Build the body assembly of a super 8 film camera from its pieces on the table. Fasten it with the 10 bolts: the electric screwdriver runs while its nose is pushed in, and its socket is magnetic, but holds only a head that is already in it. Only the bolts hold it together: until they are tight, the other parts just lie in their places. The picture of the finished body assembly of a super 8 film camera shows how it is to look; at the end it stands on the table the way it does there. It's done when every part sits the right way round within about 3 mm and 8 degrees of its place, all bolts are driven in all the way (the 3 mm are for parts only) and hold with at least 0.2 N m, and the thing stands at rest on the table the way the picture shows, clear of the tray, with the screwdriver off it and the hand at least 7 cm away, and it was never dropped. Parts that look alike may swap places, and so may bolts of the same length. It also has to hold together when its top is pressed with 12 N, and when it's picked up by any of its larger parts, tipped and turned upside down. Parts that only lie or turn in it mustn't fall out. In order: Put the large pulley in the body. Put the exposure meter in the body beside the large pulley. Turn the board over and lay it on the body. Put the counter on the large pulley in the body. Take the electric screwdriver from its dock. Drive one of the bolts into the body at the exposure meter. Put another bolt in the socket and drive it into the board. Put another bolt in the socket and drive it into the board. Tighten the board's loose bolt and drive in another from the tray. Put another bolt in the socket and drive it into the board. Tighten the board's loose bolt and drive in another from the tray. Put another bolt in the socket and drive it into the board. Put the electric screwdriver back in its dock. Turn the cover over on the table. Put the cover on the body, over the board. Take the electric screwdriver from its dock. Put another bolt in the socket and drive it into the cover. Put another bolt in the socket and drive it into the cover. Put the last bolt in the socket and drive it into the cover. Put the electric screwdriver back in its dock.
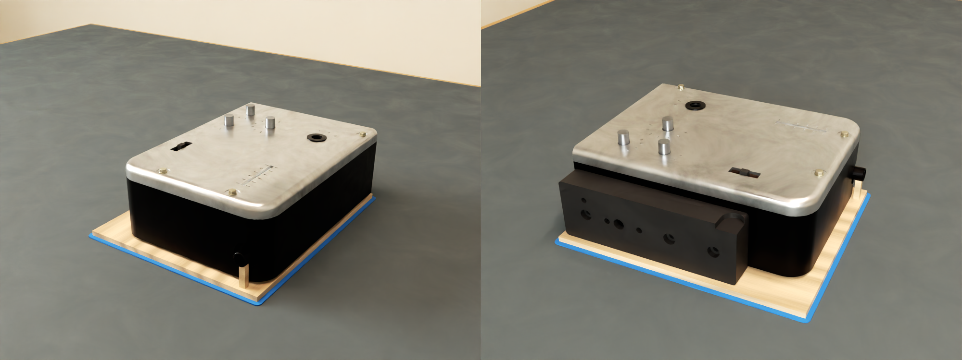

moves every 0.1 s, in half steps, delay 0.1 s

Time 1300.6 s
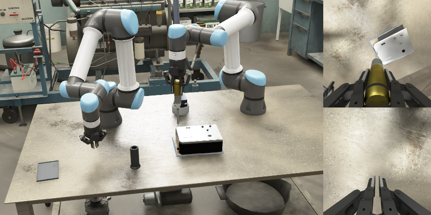C525 R411743664493596528588493546008 L515686691500600499593499463037

R432504473469436484500
R434506472473436479500
R435506473480436474500
R437504474488438470500
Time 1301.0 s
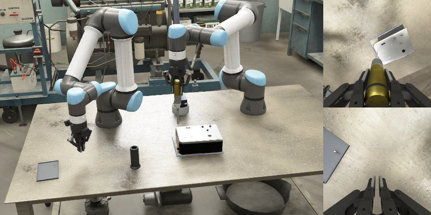C525 R396744658500600505556496583008 L515686691500600499593499463037

R436504476490438467500
R437506477490438467500
R438508475493440467500
R440506476493442470500
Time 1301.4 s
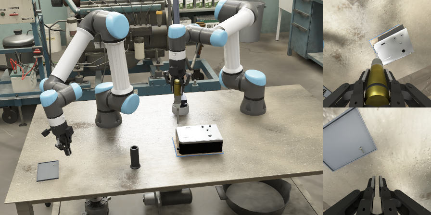C525 R383745653523597503511494599008 L515686691500600499593499463037

R445506483492448471500
R457508490494462478500
R475516496499478489500
R488516499
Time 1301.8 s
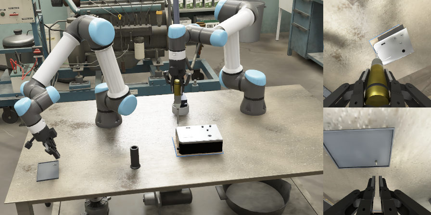C525 R372747649538592509477500597008 L515686691500600499593499463037

R497508500498498499500
hold
R501500498500500500500
hold
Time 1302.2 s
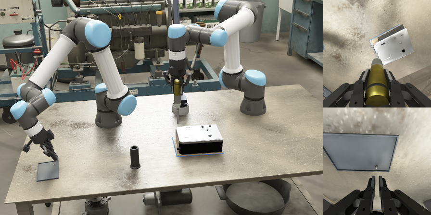C525 R371748649539592510475501597008 L515686691500600499593499463037

hold
hold
hold
hold
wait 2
